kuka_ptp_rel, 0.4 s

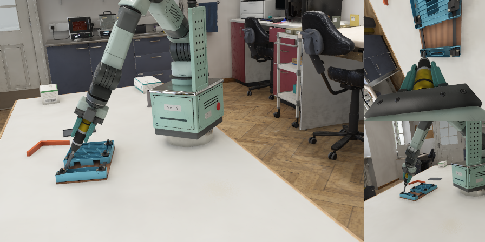R joints -95 44 -13 107 -50 24 10, 140 484 925, 46 20 -86, -72 -48 -50, 34. Camera -783 1411 1347, 48 -83 -30, -87 -48 -6

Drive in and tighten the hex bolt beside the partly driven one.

PTP_REL {A1 14.96, A2 -0.83, A3 13.80, A4 -7.98, A5 10.39, A6 8.05, A7 -18.17}
GRIP(0.5)
